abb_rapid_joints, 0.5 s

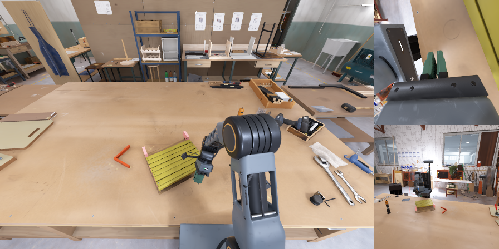R joints -9 30 118 25 62 79, 362 117 867, -49 29 -82, 87 11 -48, 6. Torso joints 470. Base. Camera 25 167 1507, 76 1 -65, 1 -100 0
MoveAbsJ [-8.8,30.0,117.7,24.5,62.4,79.4], vmax, fine, tool0;
g_MoveTo 6.1;
Set_torso [469.5];
Set_base [0.0,0.0,0.0];

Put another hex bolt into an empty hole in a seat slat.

MoveAbsJ [-35.5,30.9,107.3,1.5,61.3,106.2], vmax, fine, tool0;
g_MoveTo 0.2;
Set_base [0.2,0.0,0.0];
